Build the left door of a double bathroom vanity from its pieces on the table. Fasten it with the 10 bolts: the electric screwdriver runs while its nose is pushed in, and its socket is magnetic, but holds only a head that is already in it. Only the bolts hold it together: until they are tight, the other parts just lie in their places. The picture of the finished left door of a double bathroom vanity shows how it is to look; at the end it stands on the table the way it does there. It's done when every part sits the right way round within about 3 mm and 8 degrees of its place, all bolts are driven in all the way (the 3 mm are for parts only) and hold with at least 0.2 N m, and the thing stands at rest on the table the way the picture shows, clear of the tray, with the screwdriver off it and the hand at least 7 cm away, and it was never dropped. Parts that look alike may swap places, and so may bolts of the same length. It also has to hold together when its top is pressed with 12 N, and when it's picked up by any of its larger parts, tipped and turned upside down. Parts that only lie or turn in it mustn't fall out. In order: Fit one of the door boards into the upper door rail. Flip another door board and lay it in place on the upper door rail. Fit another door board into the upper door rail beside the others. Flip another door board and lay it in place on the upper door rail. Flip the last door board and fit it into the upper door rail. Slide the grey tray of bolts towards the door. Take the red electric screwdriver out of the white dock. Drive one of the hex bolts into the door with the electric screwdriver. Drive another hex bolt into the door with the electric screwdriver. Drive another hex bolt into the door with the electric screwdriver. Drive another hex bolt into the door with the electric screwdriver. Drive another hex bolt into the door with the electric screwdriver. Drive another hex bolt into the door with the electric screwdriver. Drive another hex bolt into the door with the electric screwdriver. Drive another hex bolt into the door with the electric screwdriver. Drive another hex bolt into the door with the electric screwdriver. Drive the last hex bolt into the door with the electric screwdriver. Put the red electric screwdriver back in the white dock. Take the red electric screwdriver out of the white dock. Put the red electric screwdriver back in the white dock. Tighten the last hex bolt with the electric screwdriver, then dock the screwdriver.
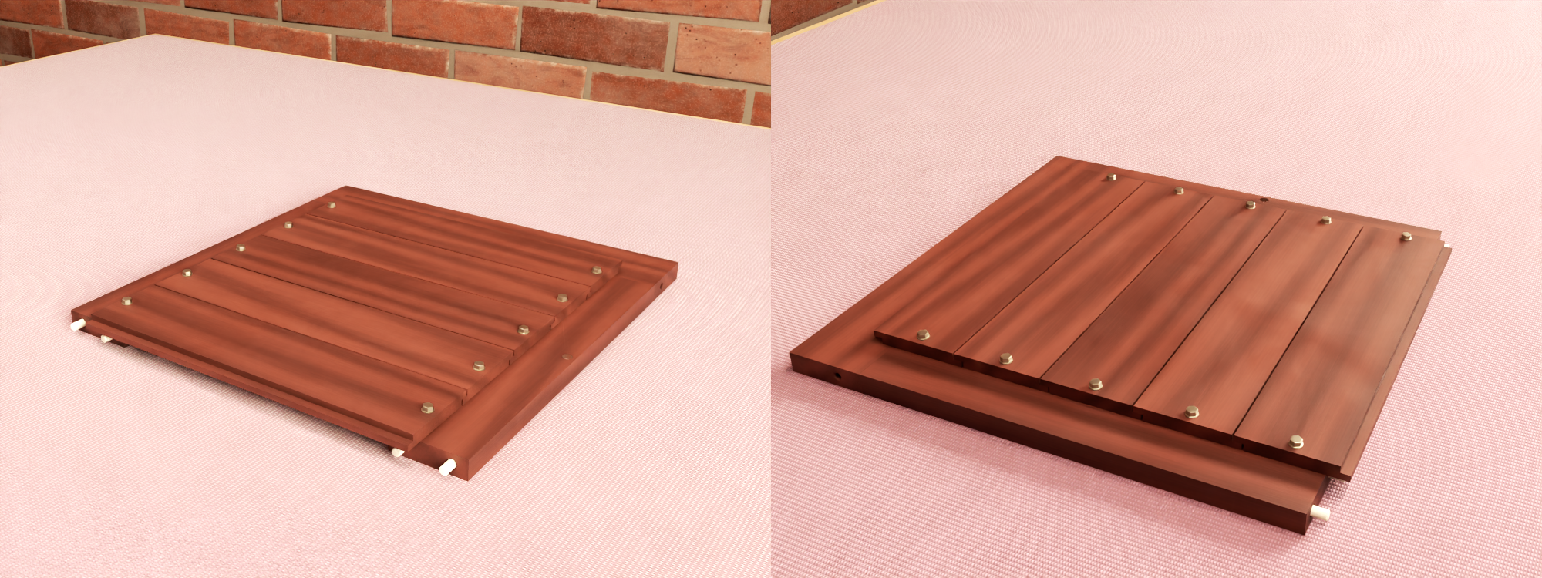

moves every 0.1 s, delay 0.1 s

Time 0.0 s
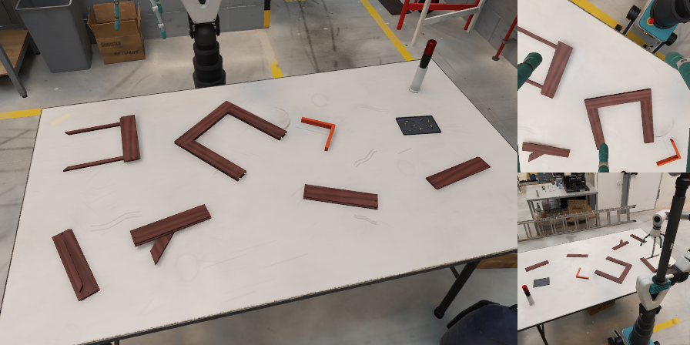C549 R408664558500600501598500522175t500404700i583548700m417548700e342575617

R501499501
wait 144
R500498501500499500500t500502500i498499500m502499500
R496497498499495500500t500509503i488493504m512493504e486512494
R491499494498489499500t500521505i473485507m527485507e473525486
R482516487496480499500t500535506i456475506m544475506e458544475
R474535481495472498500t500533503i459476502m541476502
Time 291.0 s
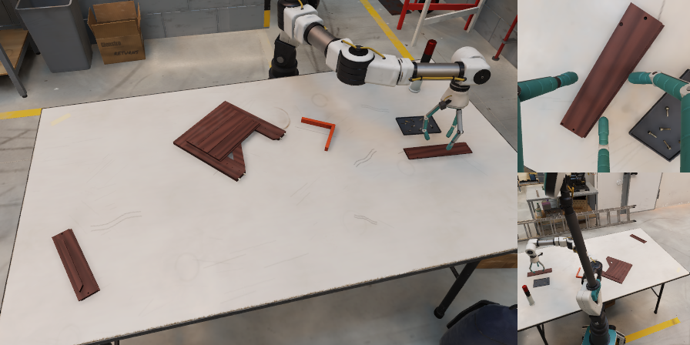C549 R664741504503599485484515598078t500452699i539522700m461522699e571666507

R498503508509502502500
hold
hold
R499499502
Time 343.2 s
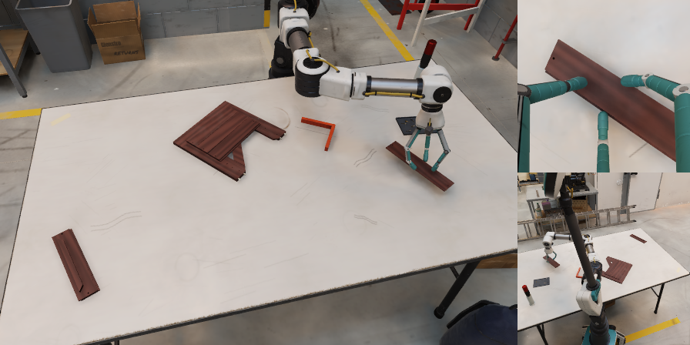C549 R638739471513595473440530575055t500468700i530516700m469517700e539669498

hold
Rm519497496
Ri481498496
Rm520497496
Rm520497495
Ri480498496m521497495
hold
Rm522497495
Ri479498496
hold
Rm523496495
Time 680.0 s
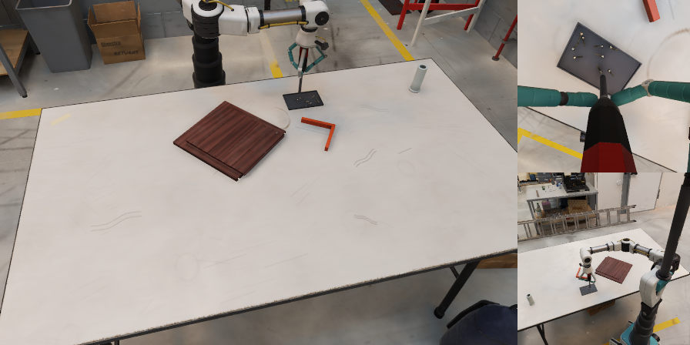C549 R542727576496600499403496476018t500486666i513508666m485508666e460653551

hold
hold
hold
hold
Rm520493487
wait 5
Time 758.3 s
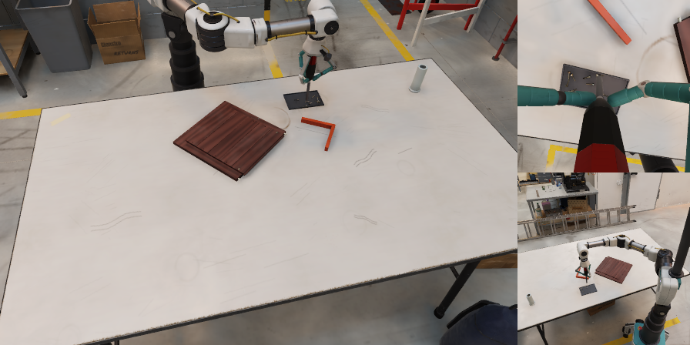C549 R547725562496600501401496511017t500483666i510506666m486510667e465654534

hold
hold
hold
hold
hold
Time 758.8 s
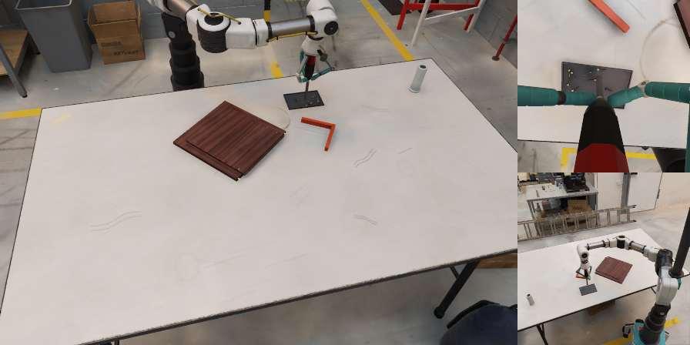C549 R546727564495600502402495519017t500483666i510506666m486510667e465655534

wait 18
Ri499498499
hold
hold
Ri498499499
hold
hold
hold
R500500500
R502506498
R503511497
R503514496
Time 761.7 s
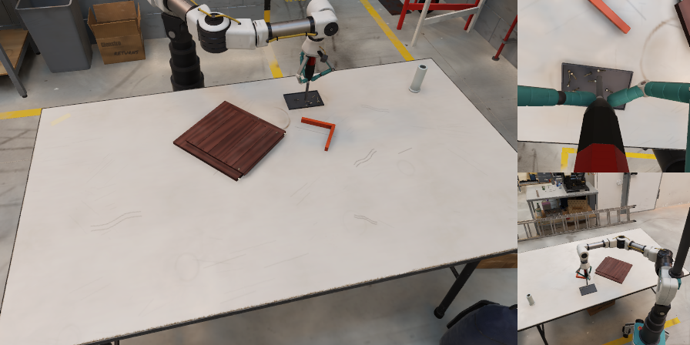C549 R547728564495600502402495519017t500483666i510505666m486510667e465655534

R502512497
R501509498
R500506500
hold
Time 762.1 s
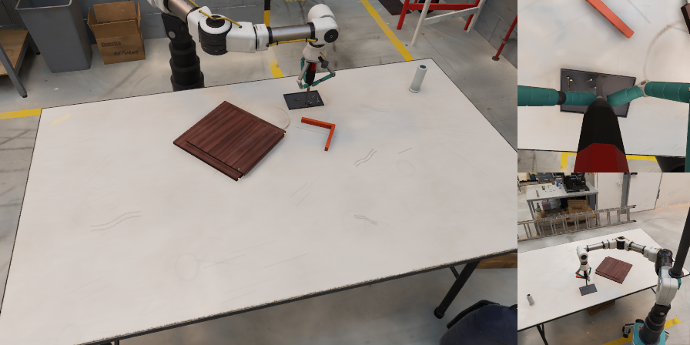C549 R548733563495600502402495519017t500483666i510505666m486510667e466658535

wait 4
Ri498499499
hold
Rt500514492
hold
R497499501500495499500
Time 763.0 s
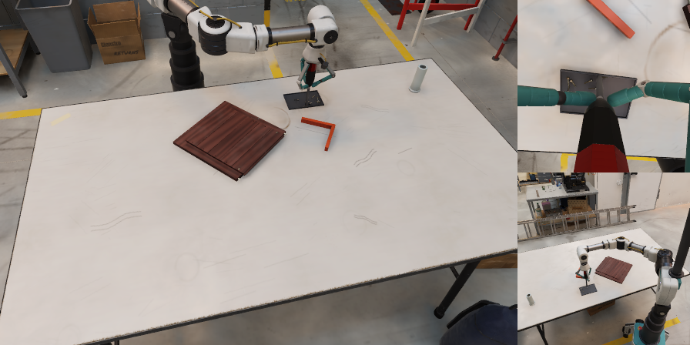C549 R548733563495600502402495519017t500484666i510506666m486510667e466658535

R494499502500488499500
R490498502500481499500
R489498502500478500500
R489498502500477500500
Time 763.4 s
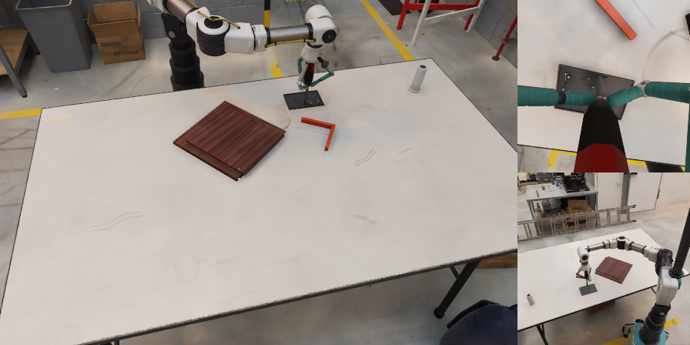C549 R546733563496600501400496506017t500484666i510505666m486509667e465658534

R489499502500476500500
R489498502500476500500
R489498501500476500500
R489498502500477500500
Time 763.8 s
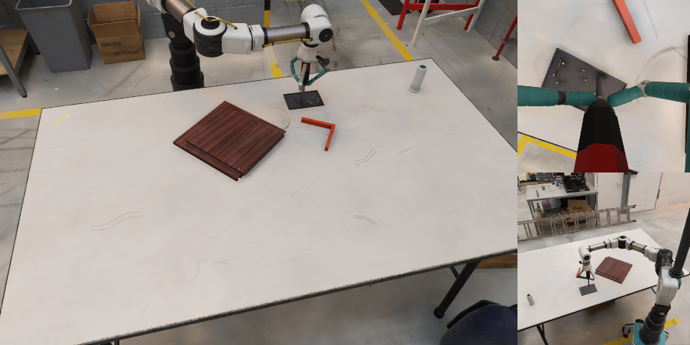C549 R542733563496600500403496476017t500484666i510505666m486509667e462658531

R490498502500477500500
R489499502499477500500
R490499502499476500500
R490498503500476500500
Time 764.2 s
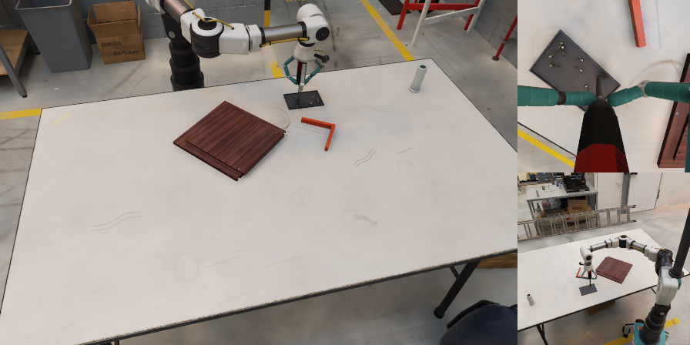C549 R539733563496600499411496455017t500484666i510505666m486509667e460657530

R490498503500476500500m513483488
R489499502500477500500
R489499502500477501500
R490499502499477501500
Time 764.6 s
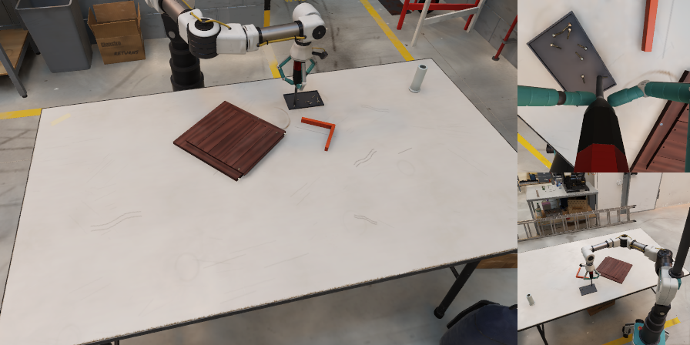C549 R536733563497600498428496431017t500484666i510505666m486509667e457657528

R490498503499476501500
R491498502499479501500
R491499500500484501500
R494499497
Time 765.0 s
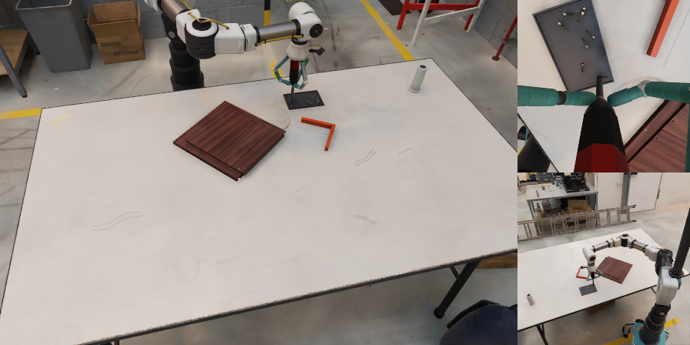C549 R533733563497600496445495417017t500484666i510505666m486509667e456657527

R496498495500499500500
R498498495500503500500
hold
Rm512483488
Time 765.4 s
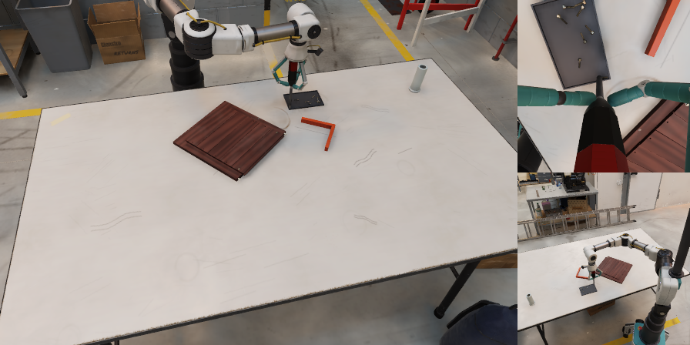C549 R532733562497600497447495415017t500484666i510505666m486509667e455656526

hold
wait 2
Re500510501
hold
R500496502
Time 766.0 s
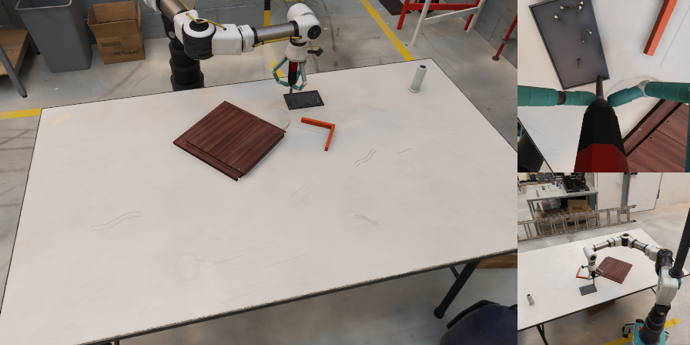C549 R532733561497600497447495416017t500484666i510505666m485509667e454657526

R500493503499501500500
R499490507495503500500
R499488512490507499500
R499491520483511498500
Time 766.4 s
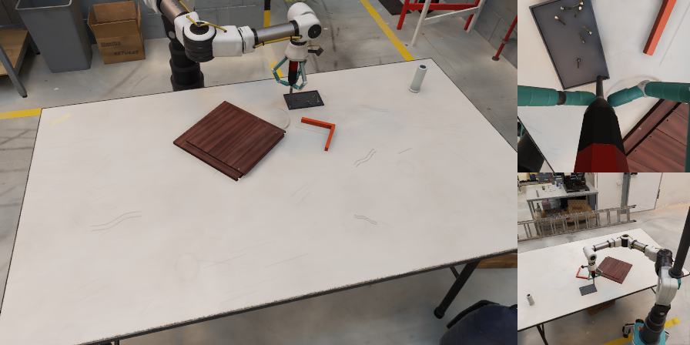C549 R532732562496600496446494416017t500484666i510505666m485509667e455658527

R498496526477515497500
R499500530473517496500
R499502531471518495500e545489539
R499504530470518493500e547483545
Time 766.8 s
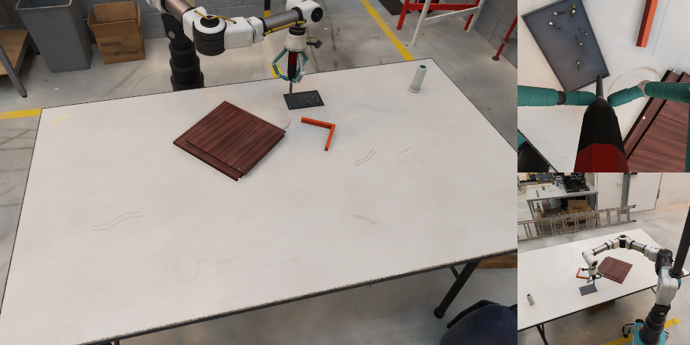C549 R532731567496597475434479428017t500484666i510505666m485509667e464656533

R498507530470517492500e548478551
R497511529470514492500e549479560
R498515529470511492500e548483569
R498518528469508493500e546490578
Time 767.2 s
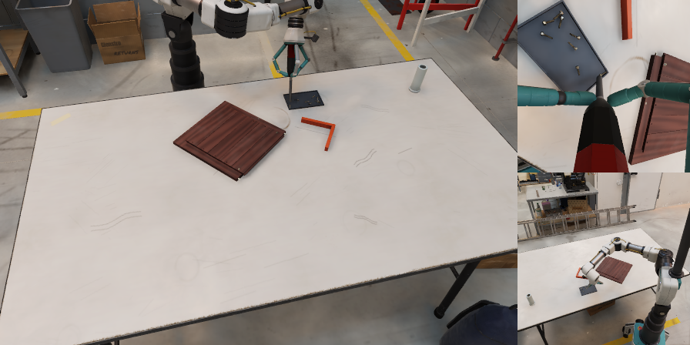C549 R532733574495583445421463451017t500484666i510505666m485509667e480650548

R498520527469505494500e541498585
R498522526469504494500e535507589
R499521523472503494500
R499514516481502496500
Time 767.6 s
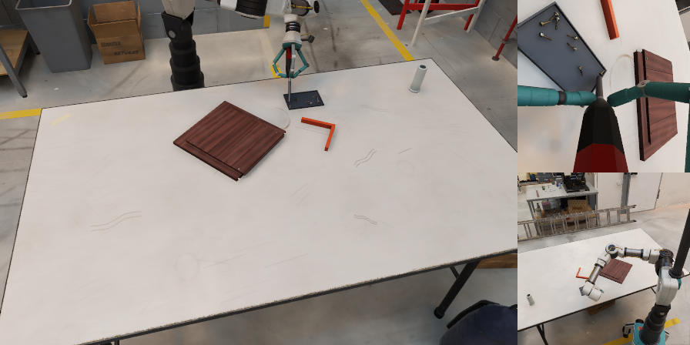C549 R531738581494560420415455472017t500484666i510505666m485509667e495648575

R499507509490501497500e506511529
hold
hold
hold
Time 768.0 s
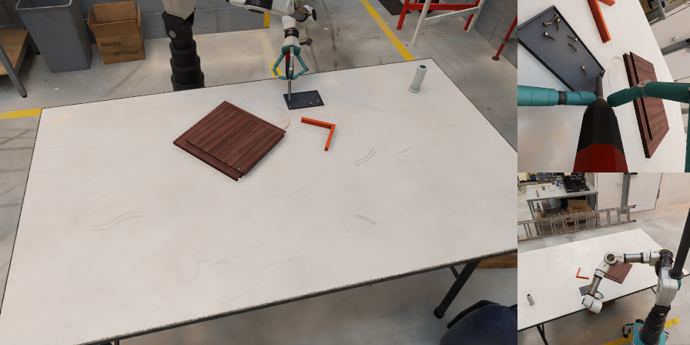C549 R532741584494545411413454482017t500484666i510505666m485509667e499653589

R500498500502500500500
R500498501
hold
hold
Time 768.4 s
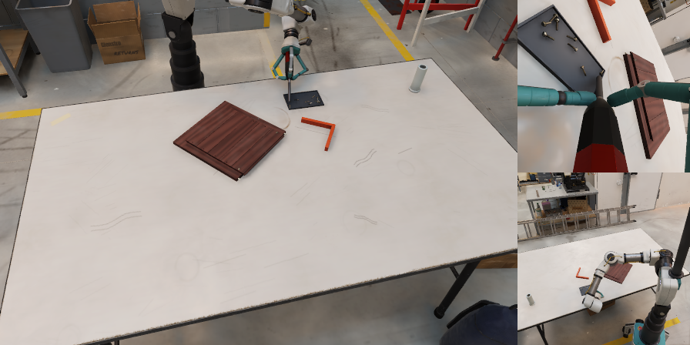C549 R531741583495545411413454482017t500484666i510505666m485509667e499652589

hold
hold
hold
hold
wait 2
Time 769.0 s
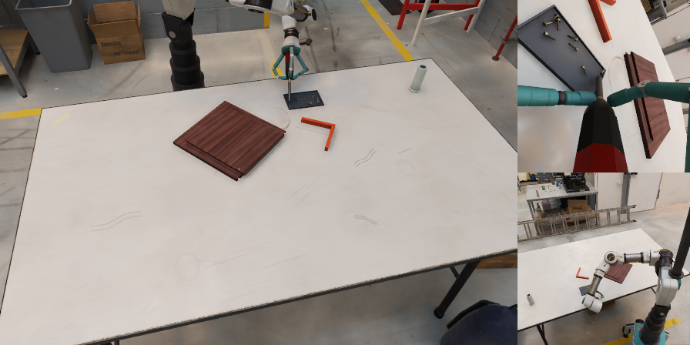C549 R532741584495546411413454482017t500484666i510505666m485509667e499652589

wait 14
Rm513484488
hold
hold
hold
R499499499
R498500495
R498501493
R498501493
